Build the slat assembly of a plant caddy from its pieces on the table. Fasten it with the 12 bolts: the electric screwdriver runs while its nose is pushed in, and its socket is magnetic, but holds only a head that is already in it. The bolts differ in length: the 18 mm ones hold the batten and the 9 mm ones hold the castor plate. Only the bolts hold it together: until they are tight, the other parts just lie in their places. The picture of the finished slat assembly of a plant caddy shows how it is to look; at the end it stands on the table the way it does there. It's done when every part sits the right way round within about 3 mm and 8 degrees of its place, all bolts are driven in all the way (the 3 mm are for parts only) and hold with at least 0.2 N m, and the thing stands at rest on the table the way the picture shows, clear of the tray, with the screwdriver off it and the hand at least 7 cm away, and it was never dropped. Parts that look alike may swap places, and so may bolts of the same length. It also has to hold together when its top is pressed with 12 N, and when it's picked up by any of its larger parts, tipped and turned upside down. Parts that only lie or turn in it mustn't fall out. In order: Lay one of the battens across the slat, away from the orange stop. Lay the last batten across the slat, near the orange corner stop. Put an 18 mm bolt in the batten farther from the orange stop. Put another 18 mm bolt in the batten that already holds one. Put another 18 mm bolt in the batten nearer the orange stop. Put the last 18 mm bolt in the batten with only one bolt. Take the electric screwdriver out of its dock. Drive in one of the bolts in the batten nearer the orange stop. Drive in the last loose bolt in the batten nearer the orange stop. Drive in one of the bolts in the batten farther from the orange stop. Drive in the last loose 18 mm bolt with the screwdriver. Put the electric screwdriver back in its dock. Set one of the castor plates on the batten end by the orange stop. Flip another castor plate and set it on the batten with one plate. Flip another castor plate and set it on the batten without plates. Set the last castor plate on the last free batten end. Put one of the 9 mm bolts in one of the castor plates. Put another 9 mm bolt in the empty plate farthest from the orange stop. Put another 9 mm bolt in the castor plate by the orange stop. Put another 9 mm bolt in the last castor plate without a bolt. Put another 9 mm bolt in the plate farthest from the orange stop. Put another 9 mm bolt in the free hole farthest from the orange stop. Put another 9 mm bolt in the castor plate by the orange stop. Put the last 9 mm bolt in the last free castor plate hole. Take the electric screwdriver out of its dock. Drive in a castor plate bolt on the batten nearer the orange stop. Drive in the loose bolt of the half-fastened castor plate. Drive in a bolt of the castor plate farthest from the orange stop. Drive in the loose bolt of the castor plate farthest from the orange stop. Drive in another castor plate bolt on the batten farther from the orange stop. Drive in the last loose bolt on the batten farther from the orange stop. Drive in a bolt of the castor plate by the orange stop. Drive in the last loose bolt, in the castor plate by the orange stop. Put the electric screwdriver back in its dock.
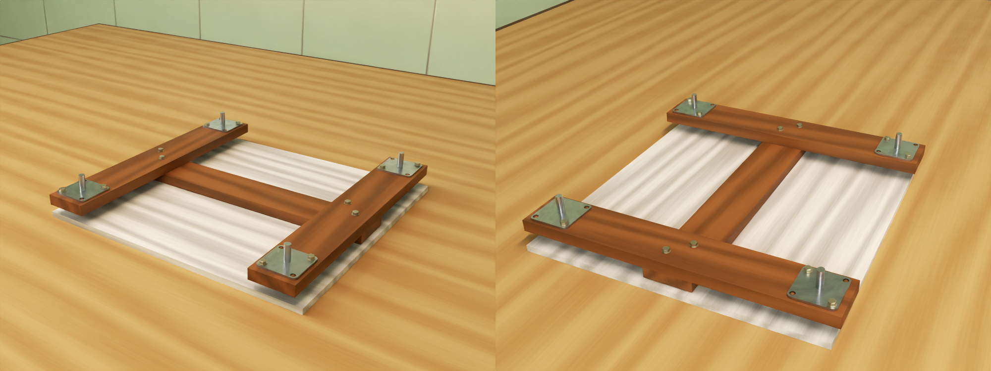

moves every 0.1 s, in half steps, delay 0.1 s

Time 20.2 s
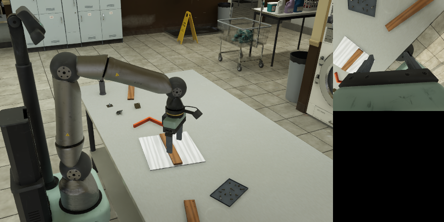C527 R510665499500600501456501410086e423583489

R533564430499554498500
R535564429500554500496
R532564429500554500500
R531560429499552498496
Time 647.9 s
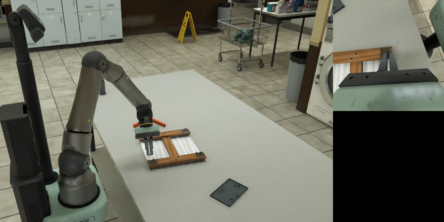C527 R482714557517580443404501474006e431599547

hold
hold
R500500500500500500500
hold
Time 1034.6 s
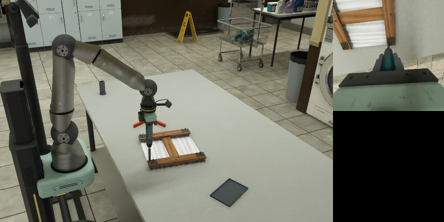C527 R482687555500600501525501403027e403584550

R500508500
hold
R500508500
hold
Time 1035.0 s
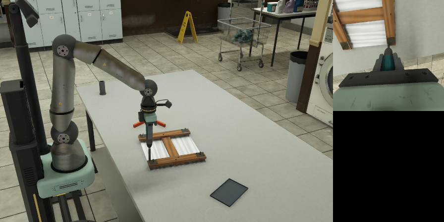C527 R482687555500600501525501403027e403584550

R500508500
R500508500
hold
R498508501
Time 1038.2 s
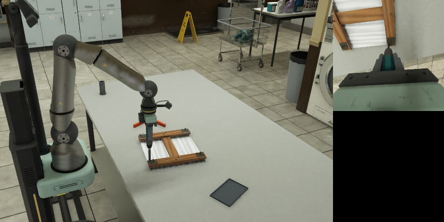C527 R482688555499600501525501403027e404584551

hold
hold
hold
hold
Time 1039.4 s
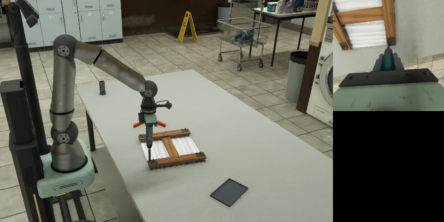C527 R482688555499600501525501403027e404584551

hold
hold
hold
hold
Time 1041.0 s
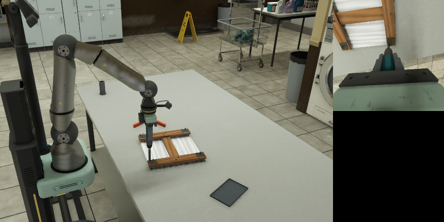C527 R482688555499600501525501403027e404584551

hold
hold
hold
hold
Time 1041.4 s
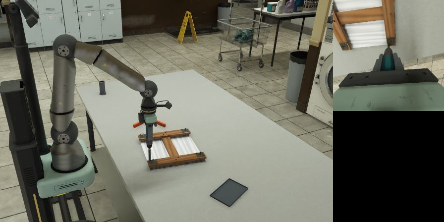C527 R482688555499600501525501403027e404584551

hold
hold
hold
hold
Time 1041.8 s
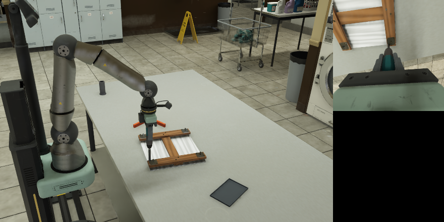C527 R482688555499600501525501403027e404584551

hold
hold
hold
hold
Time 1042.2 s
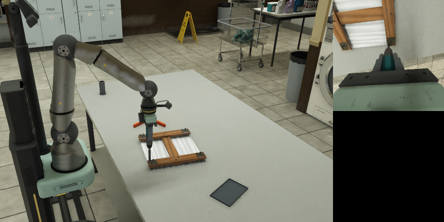C527 R482688555499600501525501403027e404584551

hold
hold
hold
hold
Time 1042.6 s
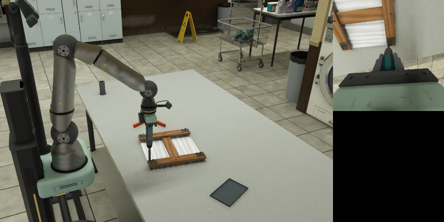C527 R482688555499600501525501403027e404584551

hold
hold
hold
hold
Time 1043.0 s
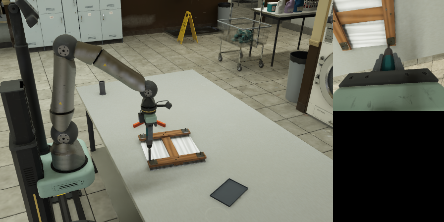C527 R482688555499600501525501403027e404584551

hold
hold
hold
hold
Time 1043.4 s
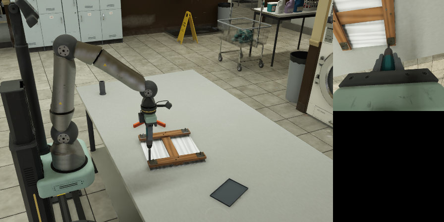C527 R482688555500600501525501403027e404584551

hold
hold
hold
hold
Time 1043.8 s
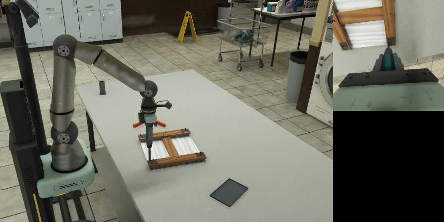C527 R482688555500600501525501403027e404584551

hold
hold
hold
hold
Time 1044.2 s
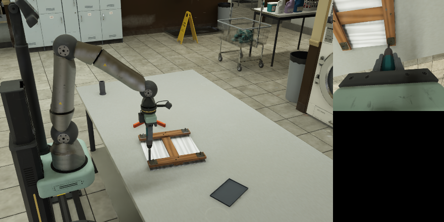C527 R482688555500600501525501403027e404584551

hold
hold
hold
hold
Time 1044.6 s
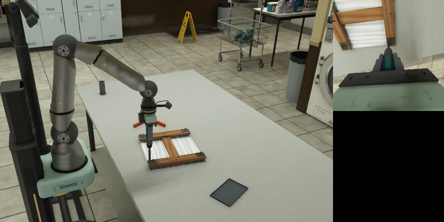C527 R482688555500600501525501403027e404584551

hold
hold
hold
hold
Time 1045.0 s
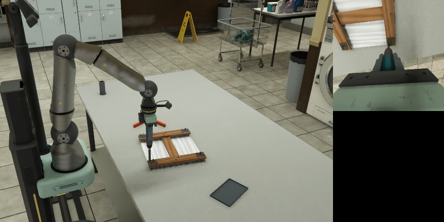C527 R482688555500600501525501403027e404584551

hold
hold
hold
hold
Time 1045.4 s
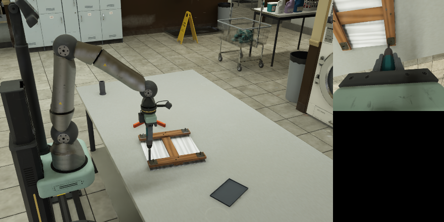C527 R482688555500600501525501403027e404584551

R499506503497500499500
R498502505495500498500
R496500514489500497500
R493502524481500494500
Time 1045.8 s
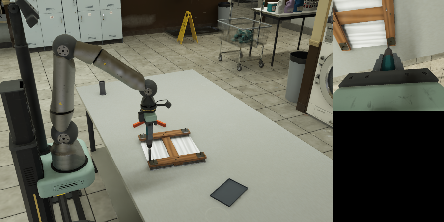C527 R482688556500600498525498403027e404584551

R490504532474500493500
R489506535469500494500
R489508535471500493500
R490510532474498493500
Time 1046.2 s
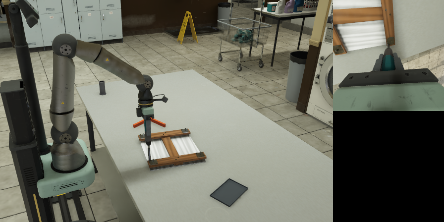C527 R480688563506597476524475406027e403584553

R492508527479500495500
R496506518487500498500
R497500511496500500500
R497496506
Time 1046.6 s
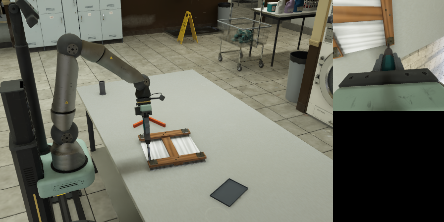C527 R479690568511592461523460411027e406585557

R497484506
R499468507
R499462516503500501500
R499466528505500502500
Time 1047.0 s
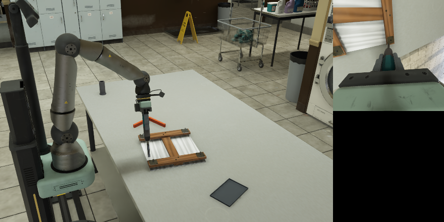C527 R478685570510592462523461411027e404584556

R498476539510500502500
R497484549514500504500
R496488556516500505500
R497492563518500504500
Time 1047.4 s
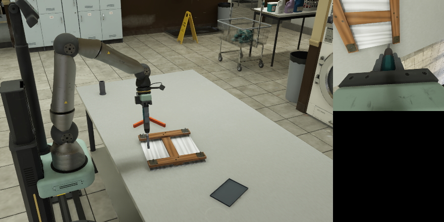C527 R478680579507595471524470408027e403584556

R496494565521498505500
R496496565521498505500
R498498564521500505500
R499500562519500506500
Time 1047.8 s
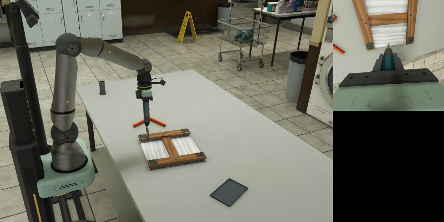C527 R477679596503599488525487404026e405585558

R498500556518500504500
R498500547515500503500
R498502535511500503500
R500508525508500502500
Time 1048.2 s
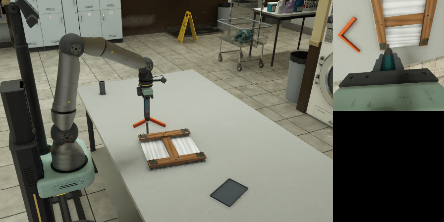C527 R476679606501600498525498403027e407585559

R499506512
hold
hold
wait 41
R497502499
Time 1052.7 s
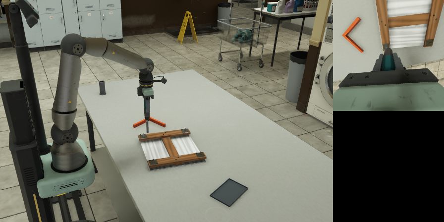C527 R476681608500600501525501403027e408586560

R492506498
R489510497
R495514498
R499518498
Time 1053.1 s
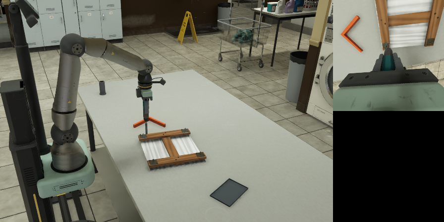C527 R475683607500600501525501403027e408585560

R500520500
R500518500
R500514500
R500512500
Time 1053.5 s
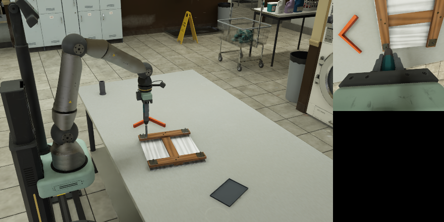C527 R475687607500600501526501403027e409586561

hold
R500506500
R500508500
hold
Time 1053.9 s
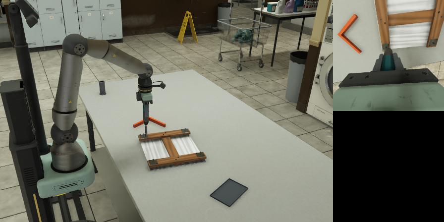C527 R475687607500600501525501403027e410586561

R500508500
hold
R500508500
hold
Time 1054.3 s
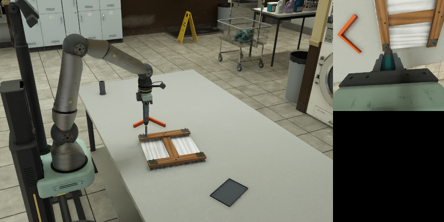C527 R475687607500600500525501403027e410586561

R500508500
R500510500
hold
hold
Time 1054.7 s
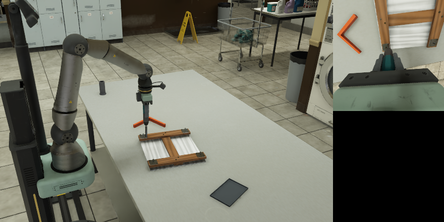C527 R475688607500600500525500403027e410586561

hold
hold
R500508500
hold
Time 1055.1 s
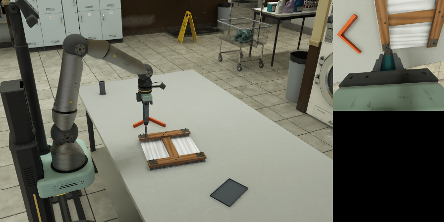C527 R475688607500600500525500403027e410586561

R500510500
hold
hold
hold
